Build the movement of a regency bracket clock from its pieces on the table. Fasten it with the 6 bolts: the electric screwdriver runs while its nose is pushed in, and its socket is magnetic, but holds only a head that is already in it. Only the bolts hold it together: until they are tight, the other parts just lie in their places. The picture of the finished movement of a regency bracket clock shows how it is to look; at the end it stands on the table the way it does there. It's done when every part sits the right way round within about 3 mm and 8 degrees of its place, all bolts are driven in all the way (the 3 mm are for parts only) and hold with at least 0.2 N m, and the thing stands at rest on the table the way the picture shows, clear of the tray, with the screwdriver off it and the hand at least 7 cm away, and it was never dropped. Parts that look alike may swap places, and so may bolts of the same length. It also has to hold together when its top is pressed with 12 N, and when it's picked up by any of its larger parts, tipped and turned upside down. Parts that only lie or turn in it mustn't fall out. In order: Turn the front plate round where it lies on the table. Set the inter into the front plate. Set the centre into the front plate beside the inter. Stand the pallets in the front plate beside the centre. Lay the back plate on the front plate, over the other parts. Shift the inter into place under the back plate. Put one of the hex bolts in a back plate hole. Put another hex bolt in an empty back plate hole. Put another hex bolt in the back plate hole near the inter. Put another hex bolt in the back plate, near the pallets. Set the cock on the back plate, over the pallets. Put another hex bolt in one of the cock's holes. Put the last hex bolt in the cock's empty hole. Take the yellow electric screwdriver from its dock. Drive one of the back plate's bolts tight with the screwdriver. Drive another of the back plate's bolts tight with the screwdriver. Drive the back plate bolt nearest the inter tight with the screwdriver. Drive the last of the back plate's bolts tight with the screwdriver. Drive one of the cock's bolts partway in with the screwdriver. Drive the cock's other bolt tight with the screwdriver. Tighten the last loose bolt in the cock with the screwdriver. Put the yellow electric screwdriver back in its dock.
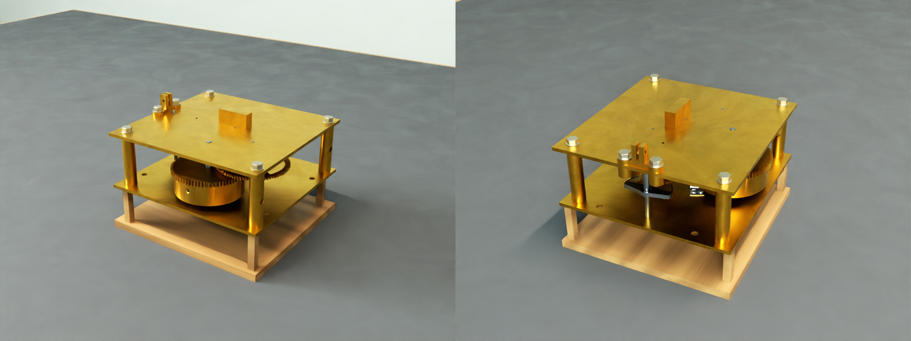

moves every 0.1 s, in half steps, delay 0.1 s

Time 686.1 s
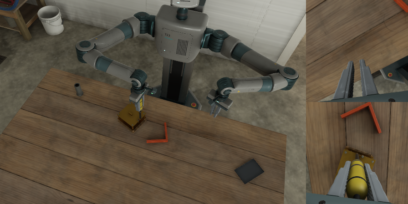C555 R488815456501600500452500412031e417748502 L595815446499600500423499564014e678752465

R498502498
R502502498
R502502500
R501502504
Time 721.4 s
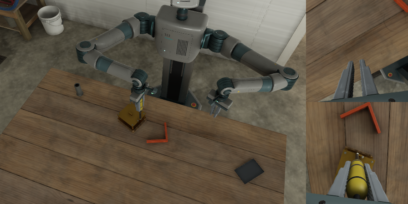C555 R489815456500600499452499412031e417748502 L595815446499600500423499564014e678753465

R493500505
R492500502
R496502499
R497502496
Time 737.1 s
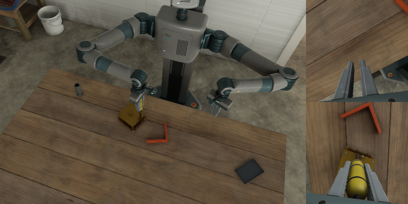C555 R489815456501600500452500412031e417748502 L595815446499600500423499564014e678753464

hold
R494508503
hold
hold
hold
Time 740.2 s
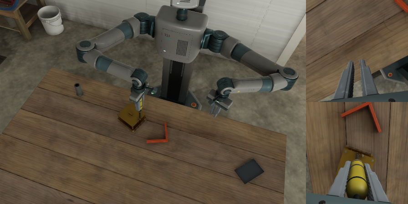C555 R488813456499600500452500412031e417747502 L595815446499600500423500564014e678753465

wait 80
L492500502502490502516
L480504502505472505500
L464508501512450508500
L449512502516430511500
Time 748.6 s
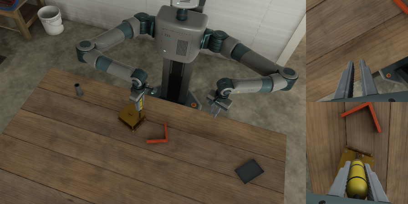C555 R488813456499600500452500412031e417747502 L594816446498600501420498560014e677753464

L439514502521418512500e475506476
L433516501525410511500
L431516501529408511500
L431518501530408508500
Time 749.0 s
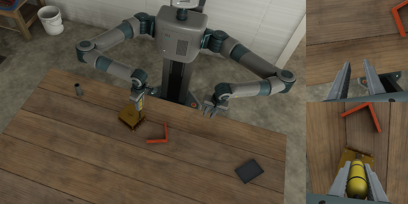C555 R488813456499600500452500412031e417747502 L585818445490599509403489523030e674754461

L433518501534408506500
L433518499535410503500e471512475
L431516499539410501500
L429514500540412498500
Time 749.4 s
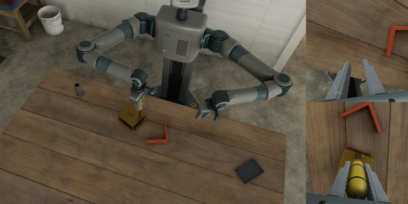C555 R488813456499600500452500412031e417747502 L574821445480596519406486470030e670757457

L429514500542412496500
L430512495544414493500e462514475
Re502506502 L429512494547416491500
L429512494549418490500e458512474
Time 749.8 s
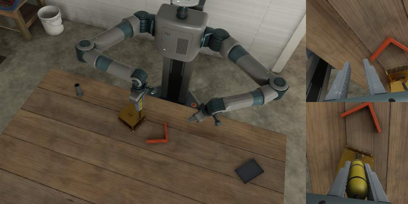C555 R488814456500600500452500412031e417746502 L563824444470591529431500428030e664759453

L430516495551420488500
L428514496552422486500
L426514498554424483500
L426514498556426483500e450518473
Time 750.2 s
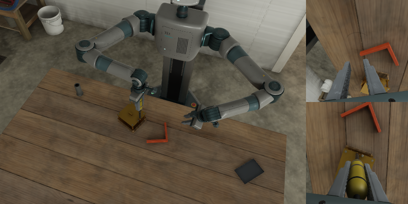C555 R488813456499600500452500412031e417746502 L552826442460584538469527409030e658761449

L428512496557428481500
L430512495559432480500
L434514497561434478500
L437516500561438478500e451524479
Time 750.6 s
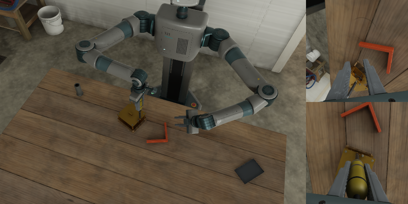C555 R488814456499600500452500412031e417746502 L541829441452575546510556418030e650764445

L439516502560440476500
L439514502560444476500
L443512501560448474500
L445510501560452474500
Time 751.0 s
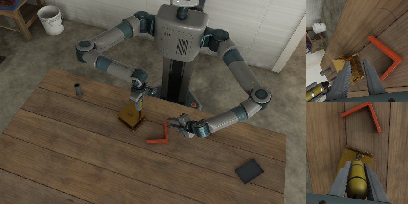C555 R488813456499600500452500412031e417747502 L531832441445565552541576450030e643767442

L449510500560454474500e455542488
L451510497558458474500e460558492
Re502500500 L453510499558460474500e463572497
L455510501556464475500e465578501
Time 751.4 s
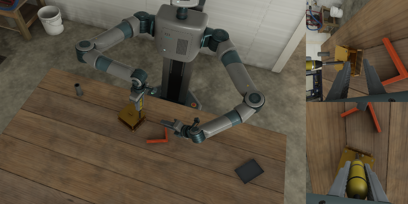C555 R488813456499600500452500412031e417747502 L523834441439555557561578490030e637773440

R500494502 L456510505556466475500e466578505
L458510506554470475500e465578507
L460510506552472475500e465578509
L462510505550474476500e463572511
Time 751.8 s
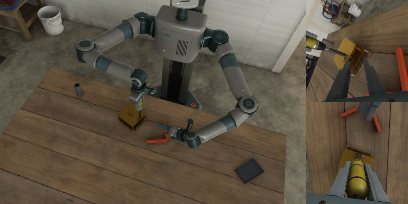C555 R488813456500600500452500412031e417747502 L516836441435545561570566525030e632785441

L466512505550476476500e466566513
L470512504549478478500e466560513
L473512505547480479500e468556512
L475510507545482479500e470554514
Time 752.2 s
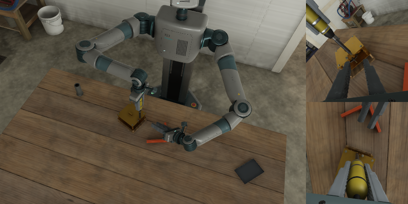C555 R488813456500600500452500412031e417747502 L510838441432537564573546551030e627795443

L475508507543484479500
L475508509543486479500e468548514
L477508507539486480500
L479508508537488481500e472542514
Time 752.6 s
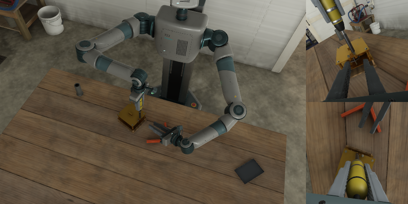C555 R488813456500600500452500412031e417747502 L506840442430529566572523566030e623802444

L477512509529490484500
L472520514522494489500e464544515
L467532519515496493500
L465542527
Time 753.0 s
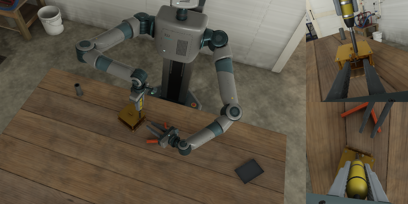C555 R488813456500600500452500412031e417747502 L503842443429523566569503572030e619808446

L467544529
L471542528
L478530523
L487518515
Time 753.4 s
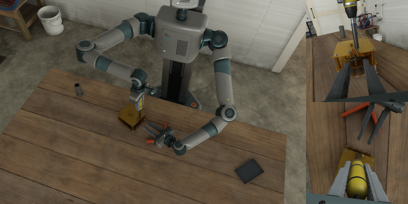C555 R488813456500600500452500412031e417747502 L497849447429522567568499573030e614814449

hold
hold
hold
hold
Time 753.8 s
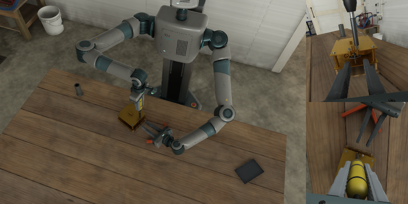C555 R488813456500600500452500412031e417747502 L495851449429522567568499573030e613816450

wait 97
R501498504
R501500504
R501502504
R500504502
hold
R500502502
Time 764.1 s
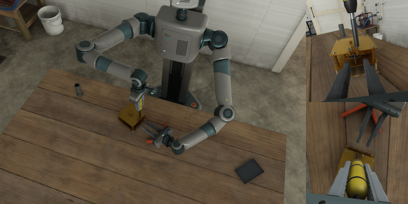C555 R488814456500600500452500412031e417747502 L495851449429522567568499573030e613816450

hold
hold
hold
hold
hold
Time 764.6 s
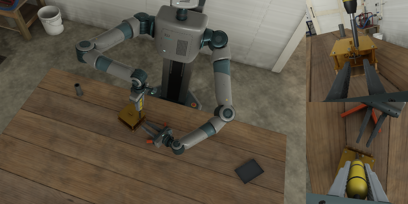C555 R488814456500600500452499412031e417747502 L495851449429522567568499573030e613816450

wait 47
R501504504
R501506504
R501508504
R501508504
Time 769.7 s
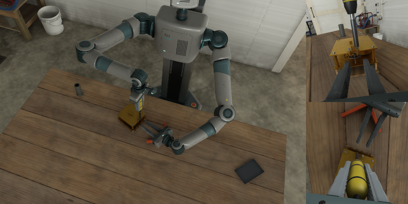C555 R488814456500600499452499412031e417747502 L495851449429522567568499573030e613816450

R500508502
hold
hold
hold
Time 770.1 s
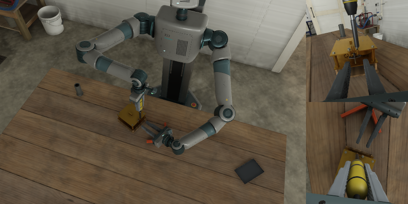C555 R488815456500600500452499412031e417748502 L495851449429522567568499573030e613816450

hold
hold
hold
hold
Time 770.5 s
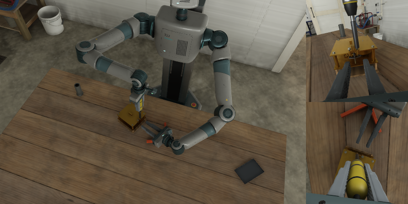C555 R488815456500600500452500412031e417748502 L495851449429522567568499573030e613816450

hold
hold
hold
hold
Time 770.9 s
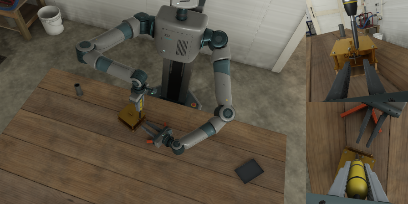C555 R488815456500600500452500412031e417748502 L495851449429522567568499573030e613816450

hold
hold
hold
hold
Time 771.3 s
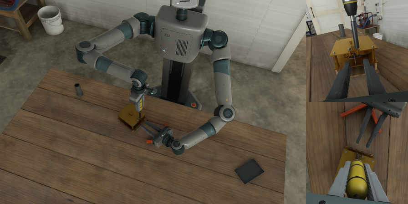C555 R488815456500600500452500412031e417748502 L495851449429522567568499573030e613816450

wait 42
R499504504
R499506504
hold
R500506502
R500506502
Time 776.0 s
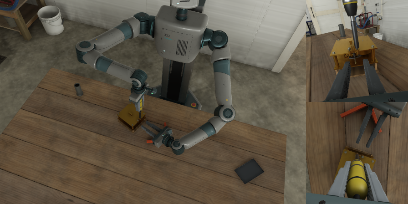C555 R488815456500600499452499412031e417748502 L495851449429522567568499573030e613816450

hold
hold
hold
hold
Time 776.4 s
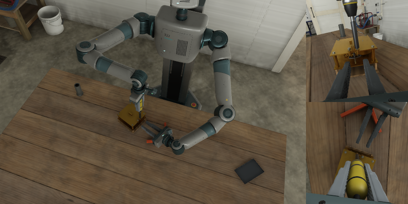C555 R488816456500600500452500412031e417748502 L495851449429522567568499573030e613816450

hold
hold
hold
hold
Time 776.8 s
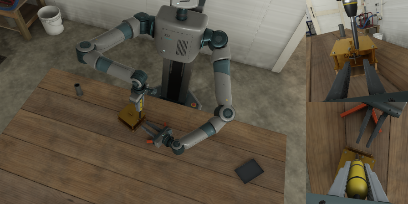C555 R488816456500600500452500412031e417748502 L495851449429522567568499573030e612816450

hold
hold
hold
hold
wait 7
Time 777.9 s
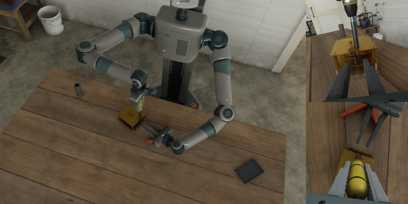C555 R488816456500600500452500412031e417748502 L495851449429522567568499573030e613816450

hold
hold
hold
hold
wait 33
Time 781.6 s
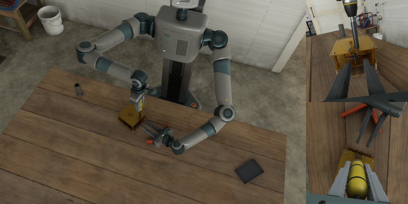C555 R488816456500600500452500412031e417748502 L495851449429522567568499573030e613816450

hold
R499502504
R499494504
R499482504
R499476504
R499470504
R499472504
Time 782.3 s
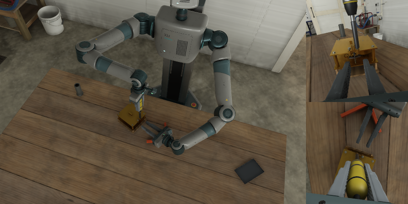C555 R488815456500600500452500412031e417748502 L495851449429522567568499573030e613816450

hold
hold
hold
hold
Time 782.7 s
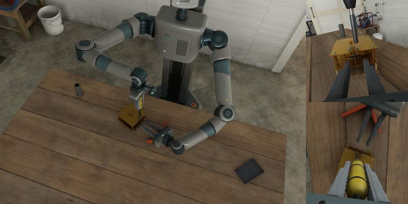C555 R488812457500600500452500412031e417746503 L495851449429522567568499573030e613816450

hold
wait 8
R500494500 L506496501498500498500
R497482494 L524494495490500492500
R492470489 L551490488482500481500
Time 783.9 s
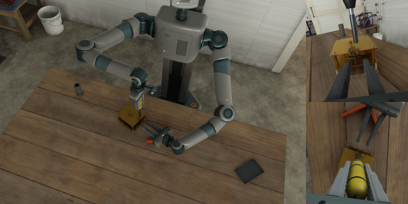C555 R488812456500600500452500412031e417746503 L496851449429523567568499573030e613816450

R486456482 L582486480472500471500
R484452481 L609482472464500462500e594398469
R486456480 L628478467461500459500
R489466488500500502500 L635474463461500457500
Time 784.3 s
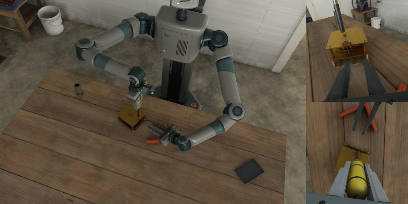C555 R486806453500600500452500412031e417744503 L508849445434543561568500573030e623806446

R495478493 L635474463461500457500
R498488498e504490497 L633474464461500457500e577390495
L634472466461502457500
L637468463461502459500
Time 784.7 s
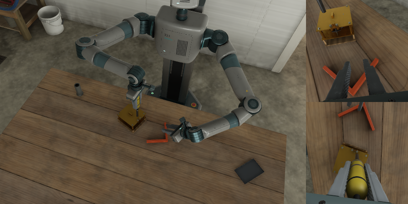C555 R485803452499600501452500412031e418741503 L530845439447569549567500574030e639788444

L637466461461502457500
L639466458461500457500
L639468460461500457500e552420516
Re500502500 L639468460461500457500
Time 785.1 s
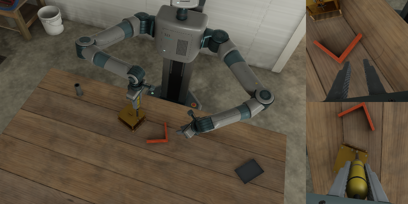C555 R485803452499600500452500412031e418741503 L552840433465588532568500574030e651773446

L639468462461502457500e545436522
L633466464463502456500
L620472468466500460500
L601476472471500467500
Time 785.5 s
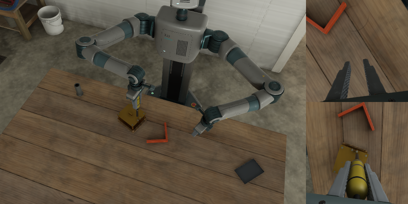C555 R485803452499600500452500412031e418741503 L573836426487598512568501573030e660762450

L577480477481500477500
L554484485489500486500
L531490494
L514494499
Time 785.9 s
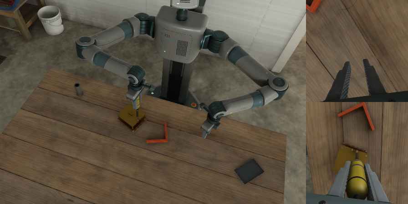C555 R485803452499600500452500412031e418741503 L586833423499600501568500574030e665759454

hold
hold
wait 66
R498500502
R498512502
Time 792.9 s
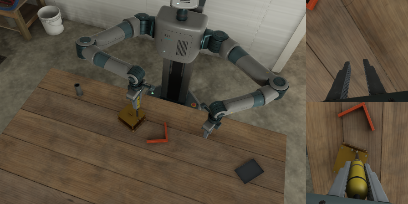C555 R485803452499600500452500412031e418741503 L587832422500600500568500574030e665758454

R498526502
R498540502
R498546500
R500544502
